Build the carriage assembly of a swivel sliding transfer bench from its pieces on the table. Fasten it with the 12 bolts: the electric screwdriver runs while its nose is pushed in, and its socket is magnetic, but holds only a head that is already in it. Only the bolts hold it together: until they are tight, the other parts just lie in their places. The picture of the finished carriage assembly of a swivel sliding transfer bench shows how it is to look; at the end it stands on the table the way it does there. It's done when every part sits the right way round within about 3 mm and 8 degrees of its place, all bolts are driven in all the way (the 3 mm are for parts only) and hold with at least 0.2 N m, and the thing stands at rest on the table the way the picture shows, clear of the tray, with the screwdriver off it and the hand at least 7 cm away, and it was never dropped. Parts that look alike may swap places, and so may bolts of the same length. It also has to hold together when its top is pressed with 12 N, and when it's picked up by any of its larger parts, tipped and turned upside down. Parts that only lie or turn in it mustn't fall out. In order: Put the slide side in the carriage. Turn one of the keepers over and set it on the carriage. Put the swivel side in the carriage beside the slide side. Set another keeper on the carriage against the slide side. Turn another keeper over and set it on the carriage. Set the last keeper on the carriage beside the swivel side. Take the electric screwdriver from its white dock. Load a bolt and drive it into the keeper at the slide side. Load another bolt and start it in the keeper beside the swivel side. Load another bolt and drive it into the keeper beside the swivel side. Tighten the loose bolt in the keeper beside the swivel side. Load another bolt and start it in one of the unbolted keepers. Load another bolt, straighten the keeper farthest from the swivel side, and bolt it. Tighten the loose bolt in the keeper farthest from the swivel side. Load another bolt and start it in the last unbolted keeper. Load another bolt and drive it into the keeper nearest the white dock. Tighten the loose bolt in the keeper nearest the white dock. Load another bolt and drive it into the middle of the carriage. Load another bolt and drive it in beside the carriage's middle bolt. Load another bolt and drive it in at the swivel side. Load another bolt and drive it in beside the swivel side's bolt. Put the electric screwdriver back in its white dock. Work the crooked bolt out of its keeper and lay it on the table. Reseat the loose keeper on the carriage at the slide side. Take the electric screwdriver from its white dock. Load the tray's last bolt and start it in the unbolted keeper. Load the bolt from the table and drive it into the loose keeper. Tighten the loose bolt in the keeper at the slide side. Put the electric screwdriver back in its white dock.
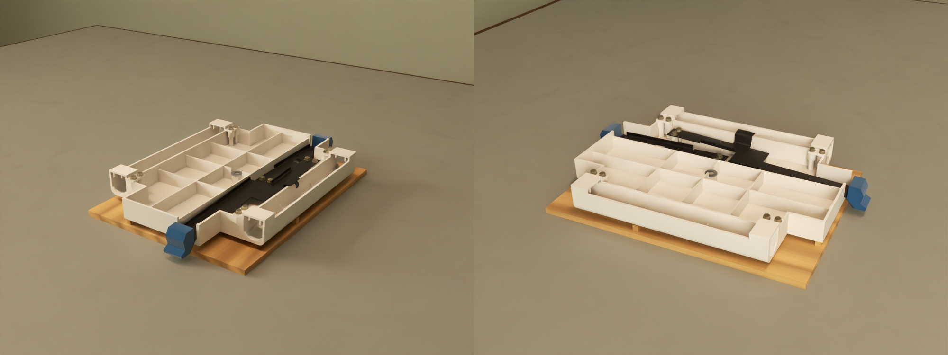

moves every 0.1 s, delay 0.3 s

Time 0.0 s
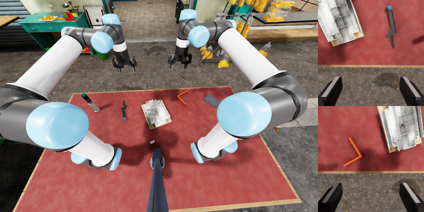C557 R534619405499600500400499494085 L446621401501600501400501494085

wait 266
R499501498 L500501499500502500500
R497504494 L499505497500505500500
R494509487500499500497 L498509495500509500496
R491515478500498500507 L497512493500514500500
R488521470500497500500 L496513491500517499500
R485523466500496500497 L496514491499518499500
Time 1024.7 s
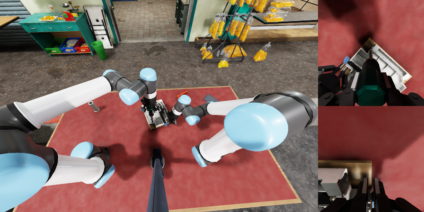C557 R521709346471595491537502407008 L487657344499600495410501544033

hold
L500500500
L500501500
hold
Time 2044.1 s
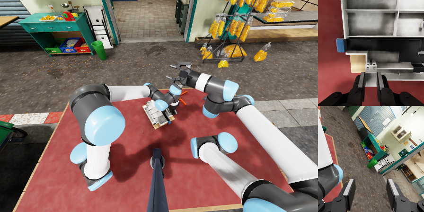C557 R515593364423516562535429561050 L527700363500600500452500588017

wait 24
L500503501
L501506501
L501507500
L500505500
L500504500
L500503500
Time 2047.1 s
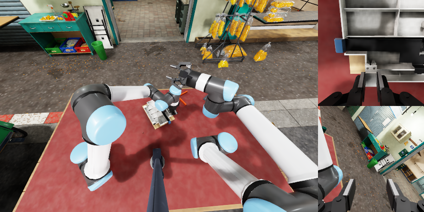C557 R515593364424516562535429561050 L527702364500600500452500588017

L500503500
L500503500
hold
L500504500
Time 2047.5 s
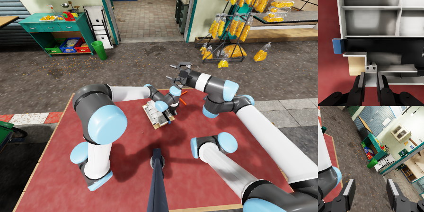C557 R515593364423516562535429561050 L527703364500600500452500588017

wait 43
L500503500
L500502500
hold
hold
hold
hold
hold
hold
hold
hold
hold
hold
hold
hold
hold
hold
hold
hold
hold
hold
hold
hold
hold
hold
hold
L499502499500500500514
L499502499500500500504
hold
L501501499
L501501500500500500508
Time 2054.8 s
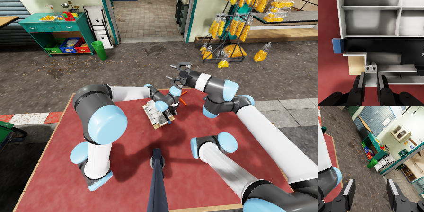C557 R515593364423516562535429561050 L527703364500600500452500588024

hold
hold
L500501500
hold
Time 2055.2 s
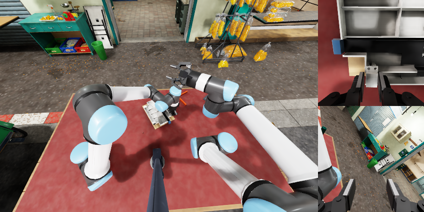C557 R515593364423516562535429561050 L527703364499600500452500588029

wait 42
L500501499
L500501498
L500500498
L501500498
L502500498
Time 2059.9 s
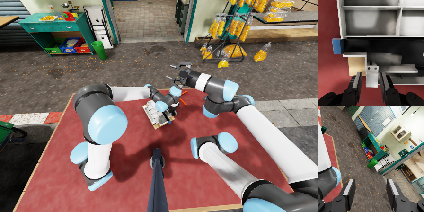C557 R515593364423516562535429561050 L527703363500600500452500588030

hold
L501500498
hold
hold
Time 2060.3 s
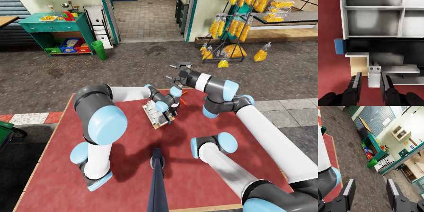C557 R515593364423516562535429561050 L527703363500600500452500588029

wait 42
L499500502
L498499504
L499496503
L500492501
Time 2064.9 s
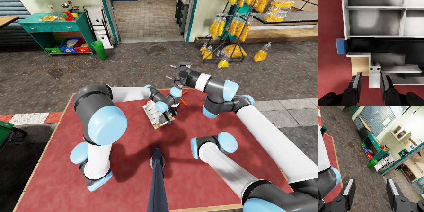C557 R515593364423516562535429561050 L527703363500600500452500588029

L500486500
L500482501
L500483501
L499488501
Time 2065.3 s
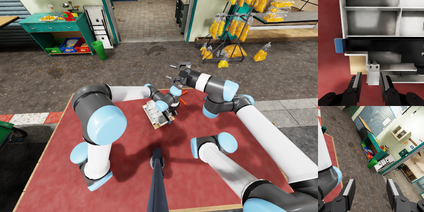C557 R515593364423516562535429561050 L527701363500600500452500588029

L499494500
L500498500
hold
hold
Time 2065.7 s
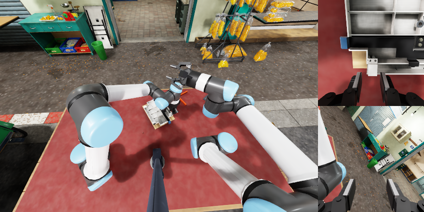C557 R515593364423516562535429561050 L527694364500600500452500588029

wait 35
L499501501500500500493
L497502505
L494504509500500500488
L491507514
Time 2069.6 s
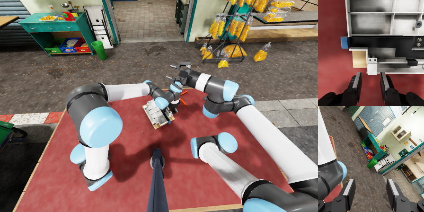C557 R515593364423516562535429561050 L527694364500600500452500588029

L491510515
L494513510
L497513504
L499510501
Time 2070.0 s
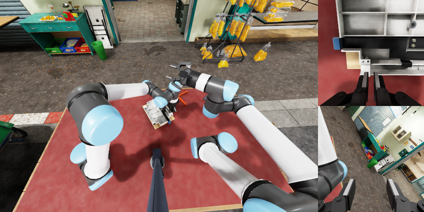C557 R515593364424516562535429561050 L523697369500600500452500588008

L500506500
L500505500
L500504500
hold
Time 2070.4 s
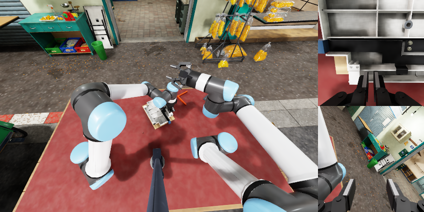C557 R515593364424516562535429561050 L523701370500600500452500588008

hold
hold
hold
hold
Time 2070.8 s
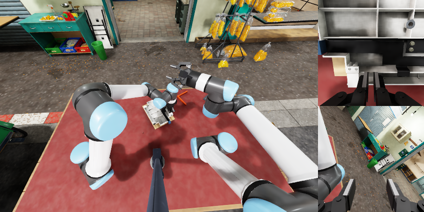C557 R515593364424516562535429561050 L523703370500600500452500588008

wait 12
L501500500
L501500499
hold
L500500499
L501500499
L501500498
hold
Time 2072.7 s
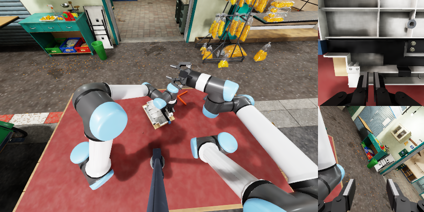C557 R515593364424516562535429561050 L523703370500600500452500588008

L501499499
hold
hold
hold
